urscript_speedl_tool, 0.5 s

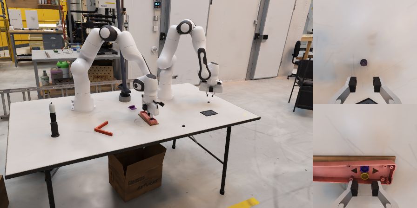R -11 694 1536, 0 100 2, 47 1 -88, 24. L 503 678 1972, 0 100 0, 98 0 -20, 30. Camera 746, 2 37 93, 100 -5 0

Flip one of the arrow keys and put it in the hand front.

speedl(in_tool([0.007, -0.003, -0.021, -0.03, -0.02, 0.00]), a=5) # right
rq_move(178) # right
speedl(in_tool([0.000, 0.000, 0.000, 0.00, 0.00, 0.00]), a=5) # left
rq_move(158) # left
